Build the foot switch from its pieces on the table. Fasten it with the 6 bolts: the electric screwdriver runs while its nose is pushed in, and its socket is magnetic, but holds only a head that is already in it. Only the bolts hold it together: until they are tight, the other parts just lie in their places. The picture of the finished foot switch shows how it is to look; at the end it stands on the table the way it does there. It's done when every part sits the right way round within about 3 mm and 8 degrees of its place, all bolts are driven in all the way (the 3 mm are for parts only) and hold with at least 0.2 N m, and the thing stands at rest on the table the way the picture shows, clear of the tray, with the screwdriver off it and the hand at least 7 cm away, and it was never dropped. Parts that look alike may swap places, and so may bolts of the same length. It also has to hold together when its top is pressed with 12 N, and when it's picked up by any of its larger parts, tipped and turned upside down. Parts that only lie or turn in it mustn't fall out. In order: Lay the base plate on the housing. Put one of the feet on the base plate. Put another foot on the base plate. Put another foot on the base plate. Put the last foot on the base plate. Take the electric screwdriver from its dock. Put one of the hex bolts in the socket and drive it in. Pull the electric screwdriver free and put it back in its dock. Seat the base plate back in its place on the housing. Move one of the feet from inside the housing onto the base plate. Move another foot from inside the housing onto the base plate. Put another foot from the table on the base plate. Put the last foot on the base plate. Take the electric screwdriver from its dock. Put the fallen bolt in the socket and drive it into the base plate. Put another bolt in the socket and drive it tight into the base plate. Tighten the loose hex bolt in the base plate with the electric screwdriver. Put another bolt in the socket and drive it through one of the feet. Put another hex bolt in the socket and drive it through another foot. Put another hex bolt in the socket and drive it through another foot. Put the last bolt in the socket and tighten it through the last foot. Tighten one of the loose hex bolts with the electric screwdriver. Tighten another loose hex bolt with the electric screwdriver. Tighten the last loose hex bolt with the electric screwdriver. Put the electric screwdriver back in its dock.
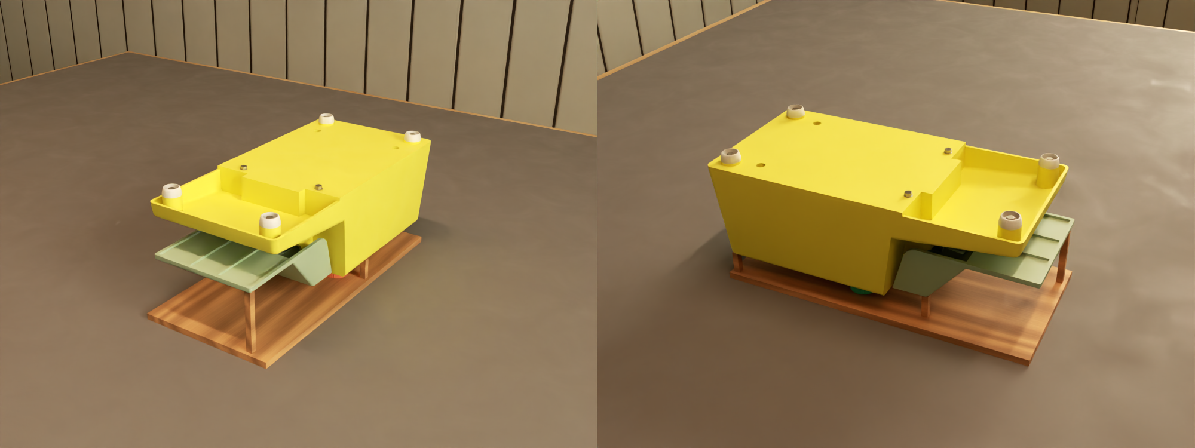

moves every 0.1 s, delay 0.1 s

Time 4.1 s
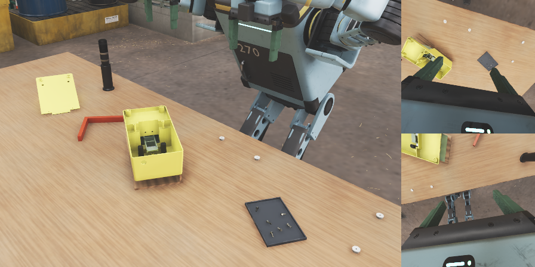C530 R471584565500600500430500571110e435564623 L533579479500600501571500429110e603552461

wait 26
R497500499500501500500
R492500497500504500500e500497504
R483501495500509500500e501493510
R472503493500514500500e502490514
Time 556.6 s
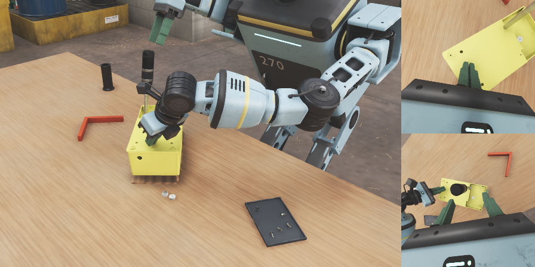C530 R471585521465588468457516589058e455556605 L469635469460583540571500570002e567601454

R505546507505475503470
R498550500504475503470
R493552495503474503500e495528514
R489551492502475504500 Le500503500
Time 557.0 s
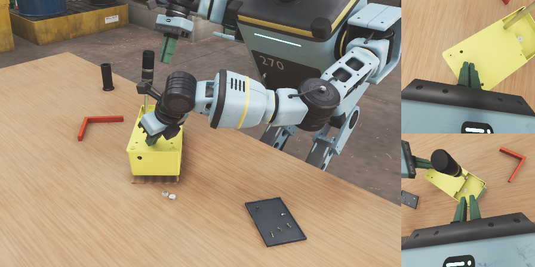C530 R475604525475589462427508567001e452568612 L469635469460583540571500570002e567601454

R488549490502477504500e498524508
R489546490502479503500 L500509500
R490535490500484503500
R494530494500490502500
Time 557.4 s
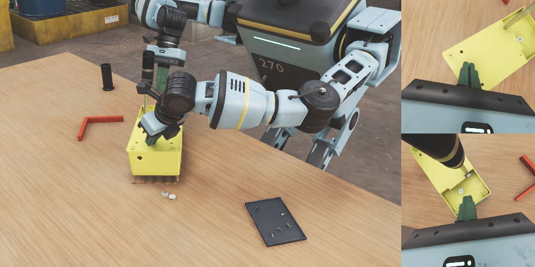C530 R470625521484589458408501538000e451579616 L469635469460583540571500570002e567602453

R497520497500495501500
R499512498500498500500
hold
hold
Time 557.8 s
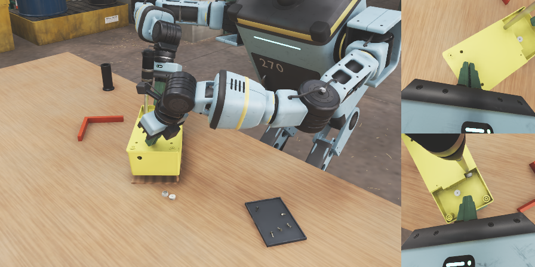C530 R469634520486589456404499529000e450583616 L469635469460583540571500570002e566601453

hold
hold
hold
hold
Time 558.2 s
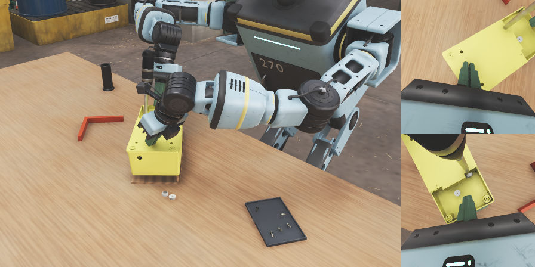C530 R469634519487589456404499529000e450583616 L469635469460583540571500570002e566601453

hold
hold
hold
hold
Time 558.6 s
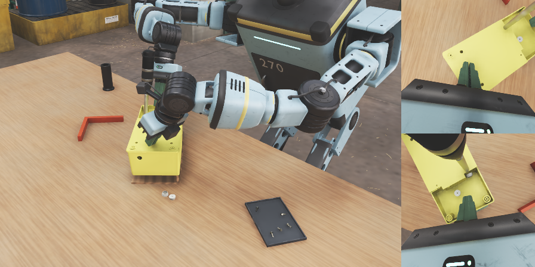C530 R469634519487589456404500529000e450583616 L469635469460583540571500570002e566601453

hold
hold
hold
hold
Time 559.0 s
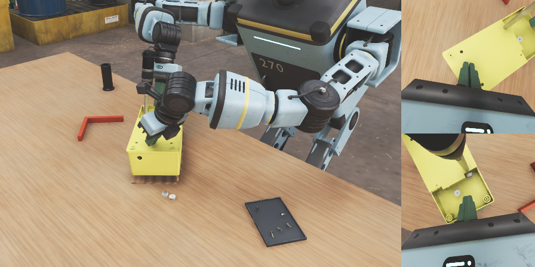C530 R469634519487589456404500529000e450583616 L469635469460583540571500570002e566601453

hold
hold
hold
hold
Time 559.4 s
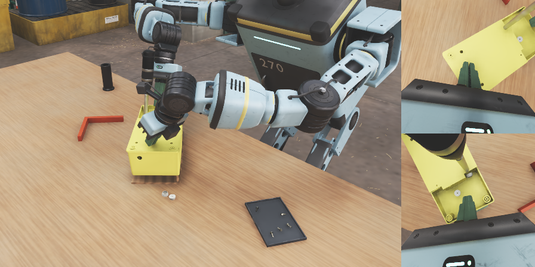C530 R469634519487589456404500529000e450583616 L469635469460583540571500570002e566601453

hold
hold
hold
hold
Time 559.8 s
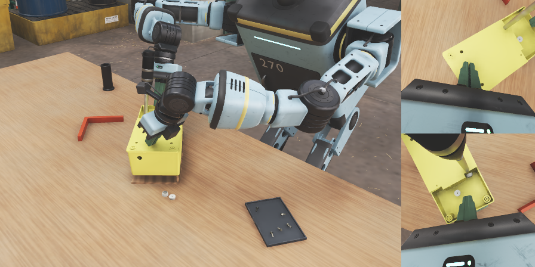C530 R469634519487589456404500529000e450583616 L469635469460583540571500570002e566601453

hold
hold
hold
hold
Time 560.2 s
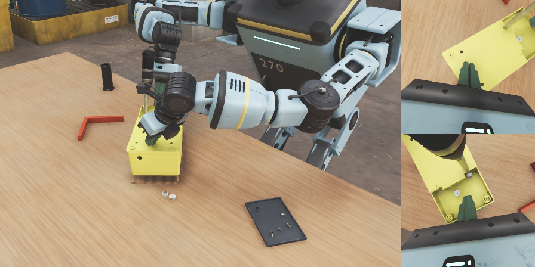C530 R469634519487589456404500529000e450583616 L469635469460583540571500570002e566601453

hold
hold
hold
hold
